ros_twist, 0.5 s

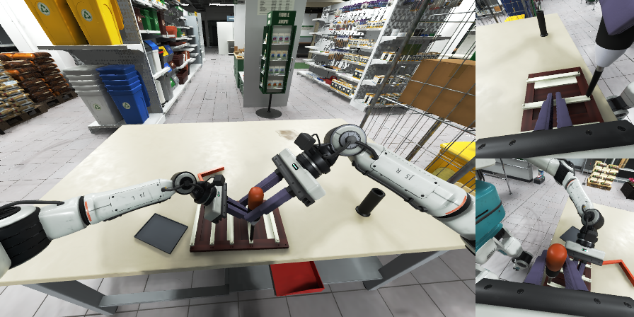R 388 -49 199, -13 75 -65, 99 17 0, 36. L 470 -68 38, -3 -74 -67, -100 3 0, 8. Base. Head -4 38. Camera 156 -6 538, 79 -6 -61, -7 -100 0

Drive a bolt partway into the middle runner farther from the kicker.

right_twist: {linear: {x: -0.001, y: 0.001, z: -0.002}, angular: {x: 0.00, y: 0.00, z: 0.00}}
right_gripper: {position: 0.026}
left_twist: {linear: {x: 0.000, y: 0.000, z: 0.000}, angular: {x: 0.00, y: 0.00, z: 0.00}}
left_gripper: {position: 0.009}
cmd_vel: {linear: {x: 0.000, y: 0.000}, angular: {z: 0.000}}
head: {pan: 0.00, tilt: 0.00}
